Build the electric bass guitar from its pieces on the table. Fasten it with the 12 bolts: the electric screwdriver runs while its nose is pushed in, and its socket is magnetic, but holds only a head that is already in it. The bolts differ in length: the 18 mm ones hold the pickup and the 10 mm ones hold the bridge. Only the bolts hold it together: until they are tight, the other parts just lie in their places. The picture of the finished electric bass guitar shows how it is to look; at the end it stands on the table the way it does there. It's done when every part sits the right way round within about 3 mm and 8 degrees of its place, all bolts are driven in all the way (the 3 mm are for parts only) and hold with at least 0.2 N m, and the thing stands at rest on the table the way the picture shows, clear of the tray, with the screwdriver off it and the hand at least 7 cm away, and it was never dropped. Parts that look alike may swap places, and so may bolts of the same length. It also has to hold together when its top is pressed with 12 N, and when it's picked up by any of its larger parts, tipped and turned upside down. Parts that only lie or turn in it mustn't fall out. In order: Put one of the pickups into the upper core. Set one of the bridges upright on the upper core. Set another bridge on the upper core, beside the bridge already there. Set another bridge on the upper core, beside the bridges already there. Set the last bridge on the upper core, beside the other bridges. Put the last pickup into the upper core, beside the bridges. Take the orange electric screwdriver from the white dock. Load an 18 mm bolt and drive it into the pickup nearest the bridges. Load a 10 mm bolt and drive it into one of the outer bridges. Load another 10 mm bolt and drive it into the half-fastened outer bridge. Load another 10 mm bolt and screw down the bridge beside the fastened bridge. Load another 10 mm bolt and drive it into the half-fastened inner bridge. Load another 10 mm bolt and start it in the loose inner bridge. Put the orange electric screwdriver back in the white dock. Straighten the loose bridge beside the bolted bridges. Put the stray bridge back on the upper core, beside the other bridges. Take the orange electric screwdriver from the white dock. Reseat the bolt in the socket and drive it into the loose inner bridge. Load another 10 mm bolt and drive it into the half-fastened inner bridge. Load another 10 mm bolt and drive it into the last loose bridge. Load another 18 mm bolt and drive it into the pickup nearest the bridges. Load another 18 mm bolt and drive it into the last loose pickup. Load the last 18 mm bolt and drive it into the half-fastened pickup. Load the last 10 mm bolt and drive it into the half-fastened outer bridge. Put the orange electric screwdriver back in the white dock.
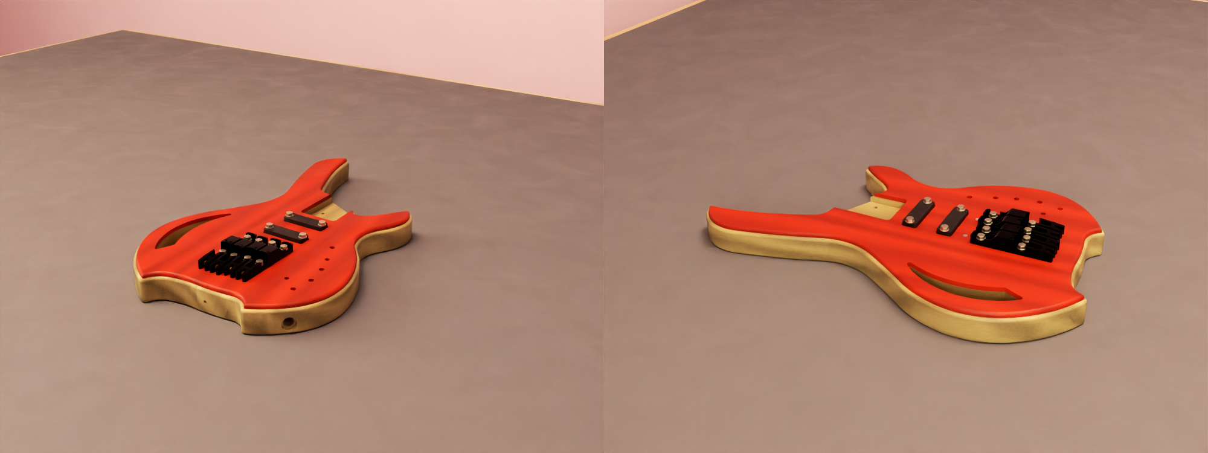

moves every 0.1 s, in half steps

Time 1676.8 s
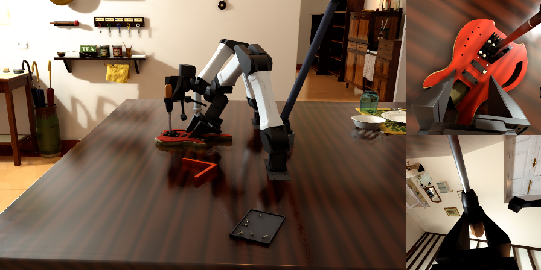C517 R467590647468494406595500468026 L490626642455588486472501596072

hold
hold
hold
hold
hold
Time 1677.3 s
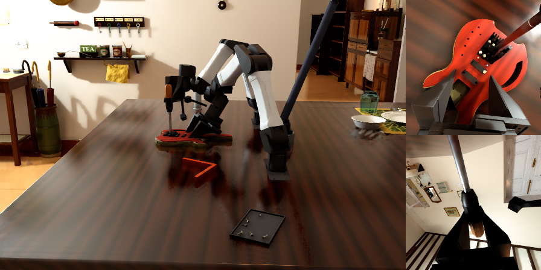C517 R467590647468494406595500468026 L490626642455588486472501596072

hold
hold
hold
hold
hold
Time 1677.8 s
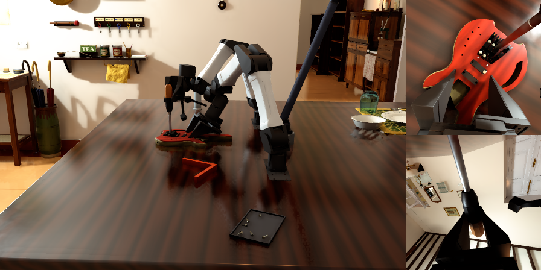C517 R467590647468493406595500468027 L490626642455588486472501596072

hold
hold
hold
hold
hold
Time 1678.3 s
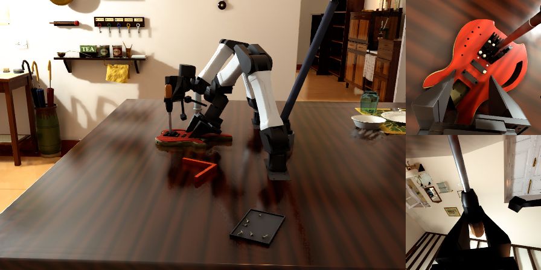C517 R467590647468493406595499468027 L490626642455588486472501596072

hold
hold
hold
hold
hold
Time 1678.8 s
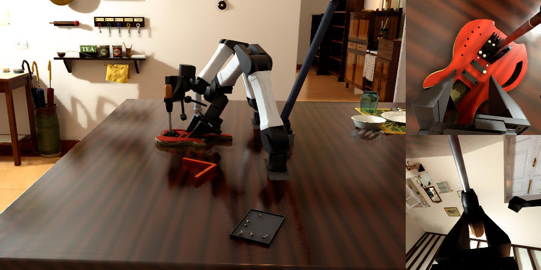C517 R467590647468493406595499468027 L490626642455588486472501596072

hold
hold
hold
hold
hold
